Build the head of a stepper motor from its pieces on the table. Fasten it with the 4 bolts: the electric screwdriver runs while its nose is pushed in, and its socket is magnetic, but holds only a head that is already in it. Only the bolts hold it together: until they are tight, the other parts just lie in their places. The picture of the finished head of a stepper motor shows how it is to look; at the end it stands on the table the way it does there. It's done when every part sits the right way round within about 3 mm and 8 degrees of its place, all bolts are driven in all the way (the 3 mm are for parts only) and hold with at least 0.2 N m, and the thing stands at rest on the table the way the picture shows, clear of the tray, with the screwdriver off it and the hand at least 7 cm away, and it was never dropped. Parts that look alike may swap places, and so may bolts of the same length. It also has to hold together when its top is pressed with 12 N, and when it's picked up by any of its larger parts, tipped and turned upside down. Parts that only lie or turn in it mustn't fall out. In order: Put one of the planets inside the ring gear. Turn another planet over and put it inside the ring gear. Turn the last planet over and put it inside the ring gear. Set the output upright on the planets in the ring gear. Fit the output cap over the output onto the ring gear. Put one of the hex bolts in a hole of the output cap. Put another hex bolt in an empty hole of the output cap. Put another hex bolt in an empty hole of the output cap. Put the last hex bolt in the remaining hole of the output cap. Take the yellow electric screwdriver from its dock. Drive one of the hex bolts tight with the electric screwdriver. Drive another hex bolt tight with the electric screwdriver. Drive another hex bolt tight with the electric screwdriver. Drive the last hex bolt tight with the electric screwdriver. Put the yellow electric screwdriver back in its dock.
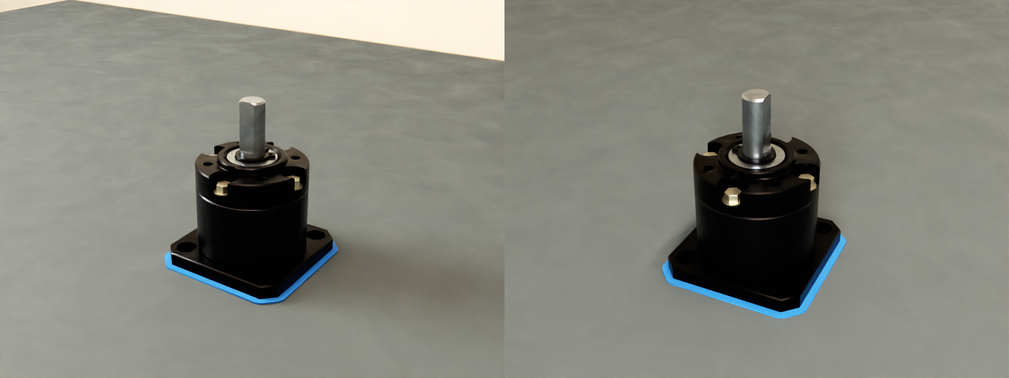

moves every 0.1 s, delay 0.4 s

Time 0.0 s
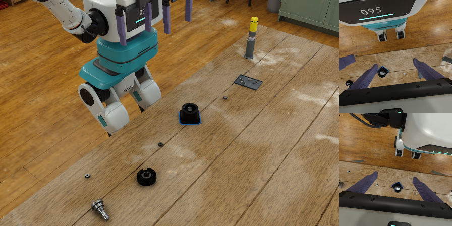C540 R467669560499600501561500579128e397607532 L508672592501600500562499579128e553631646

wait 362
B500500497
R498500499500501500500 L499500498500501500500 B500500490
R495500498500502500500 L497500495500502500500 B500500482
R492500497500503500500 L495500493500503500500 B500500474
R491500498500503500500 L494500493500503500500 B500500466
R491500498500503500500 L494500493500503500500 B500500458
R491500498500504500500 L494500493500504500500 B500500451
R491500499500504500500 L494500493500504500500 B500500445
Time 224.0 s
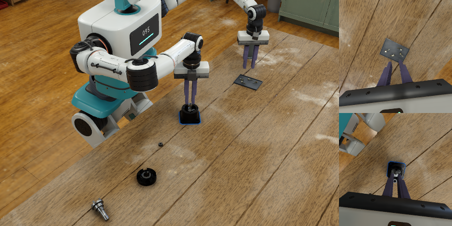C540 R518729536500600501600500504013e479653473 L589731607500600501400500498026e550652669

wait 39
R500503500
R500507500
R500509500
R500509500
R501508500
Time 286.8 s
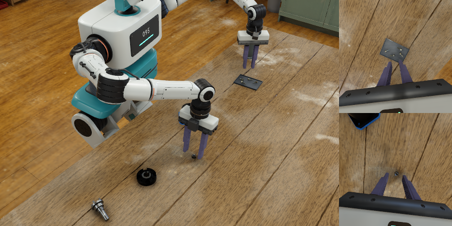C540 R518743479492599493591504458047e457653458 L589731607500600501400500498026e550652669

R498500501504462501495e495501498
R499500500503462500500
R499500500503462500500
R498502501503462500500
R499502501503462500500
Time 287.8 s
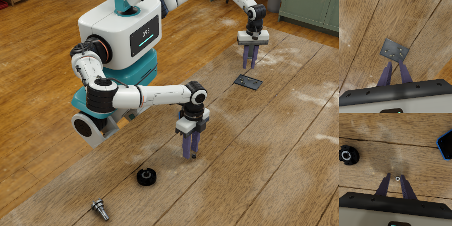C540 R517743479497600499553503585036e450657454 L589731607500600501400500498026e550652669

R500502501501487500503
R500503500500493500495
R500505500
R500505501500499500500
R500504500
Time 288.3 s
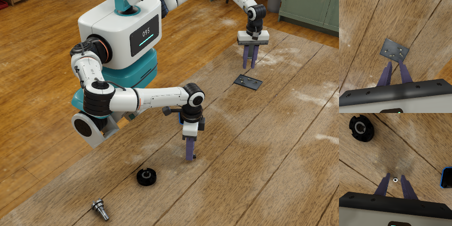C540 R517744480498600500508500600039e449659453 L589731607500600501400500498026e550652669

R500502500
R500501500
hold
hold
hold
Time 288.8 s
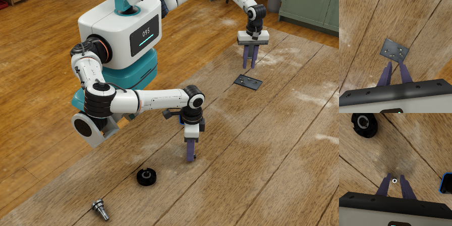C540 R517747480498600500503500600034e449660453 L589731607500600501400500498026e550652669

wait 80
R500500500500500500495
hold
hold
hold
hold
R500500500500500500495
hold
R500500500500500500495
hold
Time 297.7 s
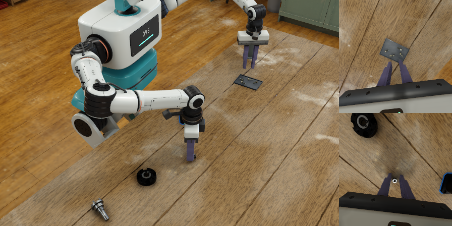C540 R517747480498600500503500600029e449660453 L589731607500600501400500498026e550652669

R500500500500500500495
hold
R500500500500500500496
hold
R500500500500500500496
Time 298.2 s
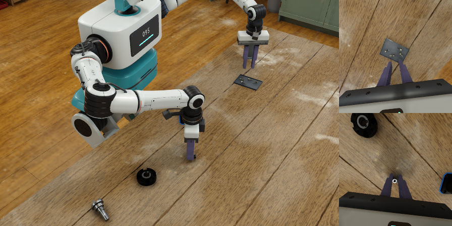C540 R517747480498600500503500600014e449660453 L589731607500600501400500498026e550652669

R500500500500500500505
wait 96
R500494500500503500500
R500485501500507500500
R498475504500515500500e496486501
R495468507500525500500
R490469514500532500500
R485475520500536500500
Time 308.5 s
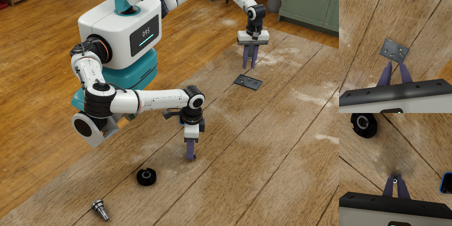C540 R517745480498600500507500600013e449659453 L589731607500600501400500498026e550652669

R483482523500538500500e493486502
R481488525501539501500
R481493526501539501500
R483495525501539500500e499490503
R487496526500539500500
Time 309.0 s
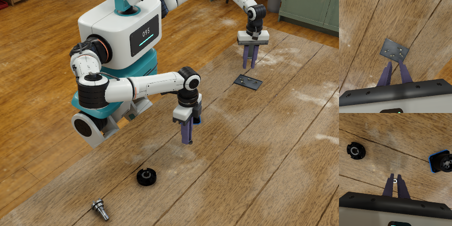C540 R511730487500600500558500582013e445651454 L589731607500600501400500498026e550653669

R489496528501539500500
R494495528501538500500e511487509
R499495528501538500500
R504495529501539500500
R507494529500539500500e522483517
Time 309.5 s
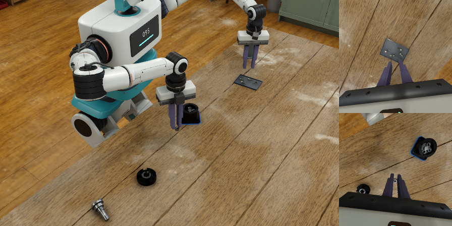C540 R502726501500600500598500521013e445645456 L589731607500600501400500498026e550652669

R511494528500539500500
R514495526501539500500
R518496525501539500500e523485523
R522497525500538500500
R522501525500536499500
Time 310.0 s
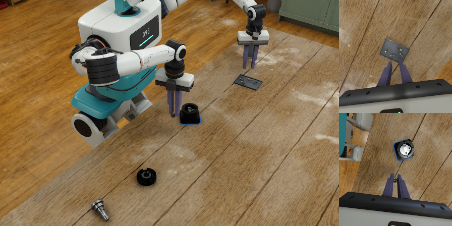C540 R503723517501600500587499450013e457636465 L589731607500600501400500498026e550653669

R520506523500532499500
R516512518500526499500
R511518512500521499500
R505518506501513499500
R502514502501506500500
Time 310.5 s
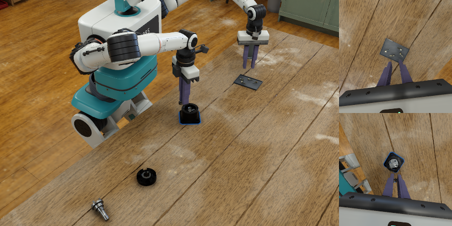C540 R514723532501600500533500406013e470630478 L589731607500600501400500498026e550653669

R500508500
hold
R500500500
hold
hold
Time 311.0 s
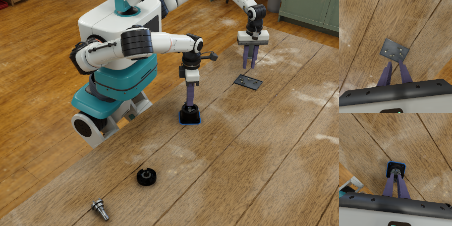C540 R518731536501600500506500400013e476632482 L589731607500600501400500498026e550653669

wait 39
R500503500
R501507500
R501510500
R500511500500500499500
R499509500
R499506500
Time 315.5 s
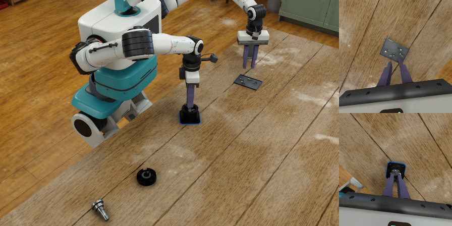C540 R518732536501600500506500400013e477633482 L589731607500600501400500498026e550653669

R499503500
R498502500e501498502
hold
R498501500
hold
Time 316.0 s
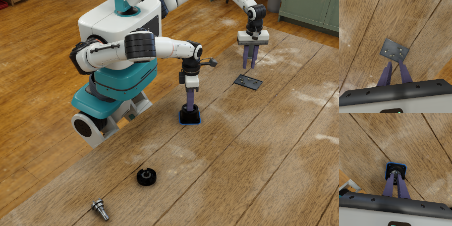C540 R518736536502600500506500400013e478634482 L589731607500600501400500498026e550653669

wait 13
R498502500
R498504500
R498505500
Le499504500
hold
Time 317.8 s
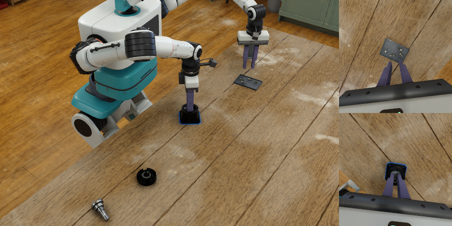C540 R518737536502600500506500400013e478634483 L589731607500600501400500498026e550652669

hold
hold
hold
hold
hold
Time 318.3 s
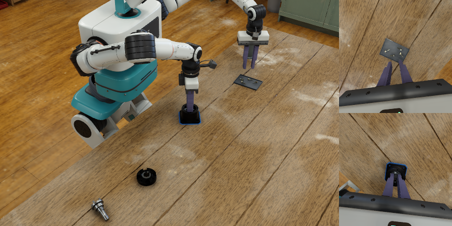C540 R518738536502600500506500400013e477635483 L589731607500600501400500498026e549653669

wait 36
R499500500
R500500500500500501514
R500500500500500501503
hold
R500496500
R500492500500500500509
R500487500
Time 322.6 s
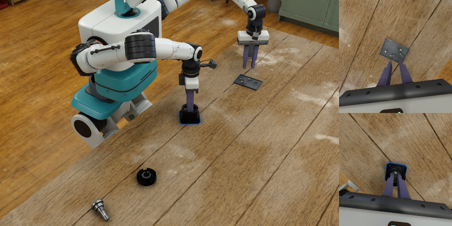C540 R518738536502600500506500400013e478636483 L589731607500600501400500498026e549653669

R500485500500500500522
R501484500
R502483500500500500516
R501486499
R500491500
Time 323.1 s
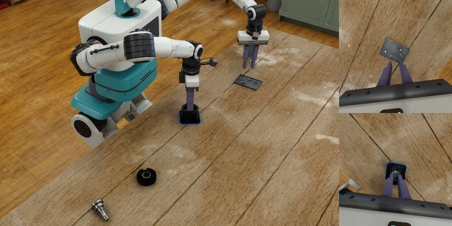C540 R518734536502600500506500400018e476634482 L589731607500600501400500498026e549653669

R500495500
hold
hold
hold
hold
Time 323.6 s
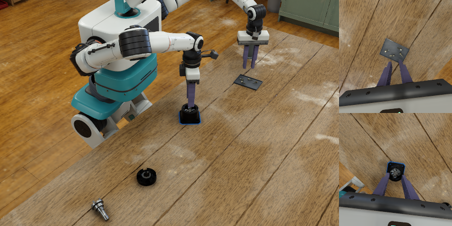C540 R519727536502600500506500400044e474631482 L589731607500600501400500498026e549653669

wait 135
R499497500
R499490498500501500500
R498483492501502501500
R496481480501503502500e482494487
R494483469502505502500
R491489460502506502500
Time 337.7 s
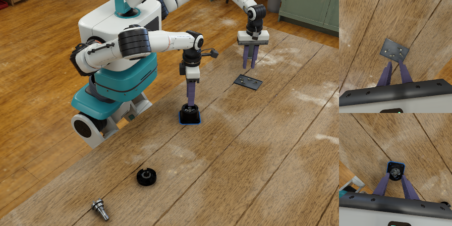C540 R519725536502600500506500400044e473631482 L589731607500600501400500498026e549653669

R490495455502506502504
R490499454502507503500
R489500453502508504500
R487500453502509504500e472509481
R485501453502509504500
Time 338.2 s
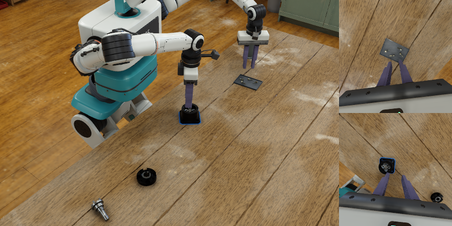C540 R515717518499600504496504400044e459631470 L589731607500600501400500498026e549653669

R483502453502509504500
R482502453502510504500
R480502454502510504500
R478502454502510505500
R477502455501510505500
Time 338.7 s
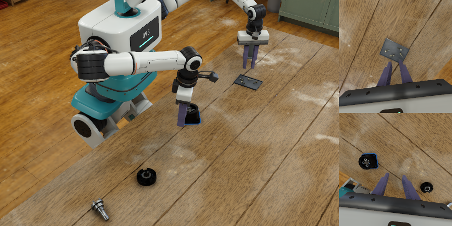C540 R507718492493599510479508402048e443638459 L589731607500600501400500498026e549653669

R475502456501509505500
R474502458501509506500
R472502459502510506504
R470501460501510506500
R469501461501509506500
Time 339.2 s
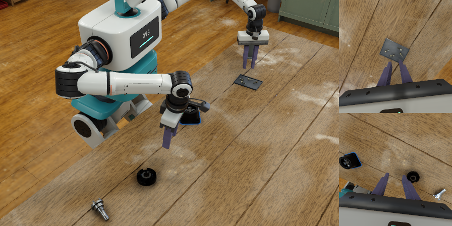C540 R495719467487598516461510409048e429646453 L589731607500600501400500498026e549653669

R468501462501509506500
R466502463501509506505
R465501464501508505500
R465501466500507505497
R465502468500507505500
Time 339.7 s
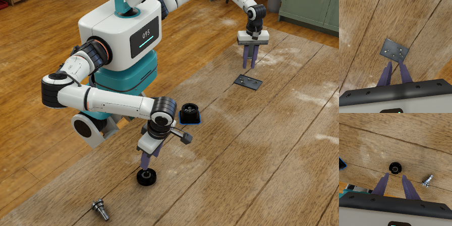C540 R478719445481595523443508418052e420652451 L589731607500600501400500498026e549653669

R467504470500506505500
R469508473500505505500
R474511477500505504500
R480515482500504503500
R486518487499503502500
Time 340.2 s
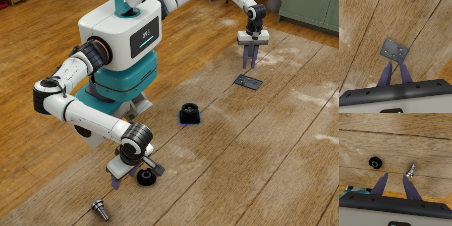C540 R459720427476593528431505427050e415656451 L589731607500600501400500498026e549653669

R491520492499502502500
R495520496500501502500
R499516498500501501500
R500510498
R500504499
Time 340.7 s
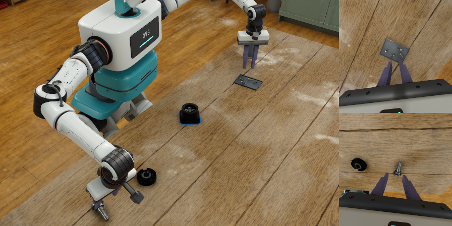C540 R448729418474591531426501433050e415660450 L589731607500600501400500498026e549653669

hold
hold
hold
hold
hold
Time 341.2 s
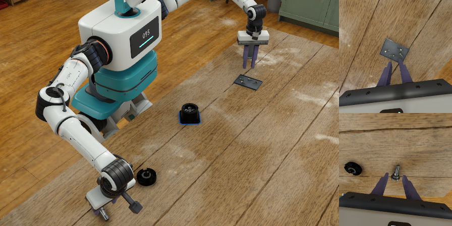C540 R448734417473591531425501433050e416661450 L589731607500600501400500498026e549653669

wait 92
R500503500500500500495
R499509498500501500500
R499513497500502500500
R499516497500503500500e501510499
R500515498500502500495
R499513499500502500500
R500510500499501500495
R500508500
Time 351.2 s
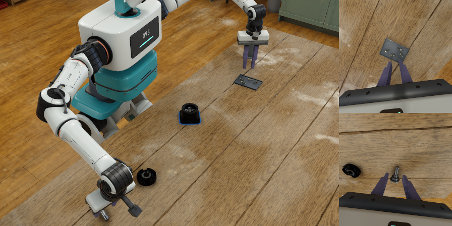C540 R448738417474591532424501435045e417664449 L589731607500600501400500498026e549653669

R500508500
R500507500
R500505500
hold
R500501500500500500503
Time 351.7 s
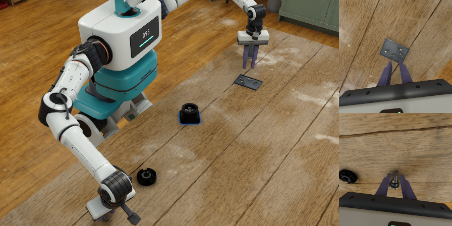C540 R448744416474591532423500437035e418666449 L589731607500600501400500498026e549653669

R500500500
hold
hold
R500500500500500500496
hold
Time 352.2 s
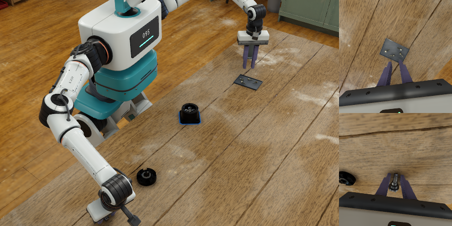C540 R448746416474591532423500437035e418666449 L589731607500600501400500498026e549653669

hold
R500500500500500500506
hold
hold
hold
hold
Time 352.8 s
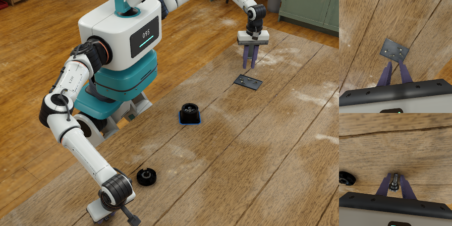C540 R448746416474591532423500437034e418666449 L589731607500600501400500498026e549653669

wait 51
R500500500500500500466
hold
hold
hold
hold
hold
hold
hold
hold
hold
hold
hold
hold
